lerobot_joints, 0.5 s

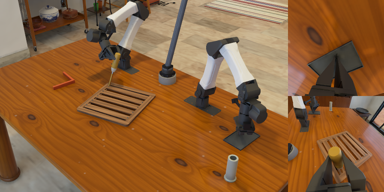R joints -2 -36 143 48 33 100, 247 -141 187, 26 83 -50, 95 -13 28, 31. L joints -71 14 113 52 90 -26, 130 569 15, 0 0 -100, -71 71 0, 6. Camera 1321 1198 1026, -58 -61 -54, -72 69 -2
{"right_j1.pos": -2.3, "right_j2.pos": -35.5, "right_j3.pos": 143.2, "right_j4.pos": 47.5, "right_j5.pos": 33.2, "right_j6.pos": 99.8, "right_grip.pos": 42, "left_j1.pos": -71.5, "left_j2.pos": 14.2, "left_j3.pos": 113.2, "left_j4.pos": 52.3, "left_j5.pos": 90.0, "left_j6.pos": -26.3, "left_grip.pos": 8}

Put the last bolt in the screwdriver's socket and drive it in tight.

{"right_j1.pos": -9.3, "right_j2.pos": -17.7, "right_j3.pos": 133.6, "right_j4.pos": 60.1, "right_j5.pos": 26.7, "right_j6.pos": 88.0, "right_grip.pos": 28, "left_j1.pos": -71.5, "left_j2.pos": 14.2, "left_j3.pos": 113.2, "left_j4.pos": 52.3, "left_j5.pos": 90.0, "left_j6.pos": -26.3, "left_grip.pos": 0}
